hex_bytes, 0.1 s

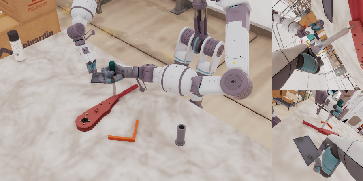R -298 1165 1501, 0 100 0, 44 0 -90, 5, tips 24 40 133, 27 76 135, 9 55 93. L -209 1005 1238, -85 -2 -53, 52 5 -85, 0, tips 47 -77 128, 30 -52 80, 7 -50 80. Base. Camera 1970, -2 66 75, 100 3 0

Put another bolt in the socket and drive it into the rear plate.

800800800800800800F6080080080080080080080080080080A801800800800800FFF800800800800800800800800800800800800
